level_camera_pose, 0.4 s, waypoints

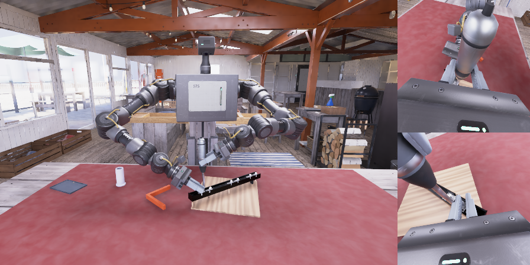R 9 453 839, 86 47 -21, -24 0 -97, 11. L 14 344 877, -85 51 -7, -2 9 100, 35. Base. Camera 527, 0 24 97, 100 0 0
R502613460586547479476500403011 L504586469415551493498509600035 B500500500

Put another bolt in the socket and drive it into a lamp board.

R502615460585549479476500403011 L503587469414551493498509600000
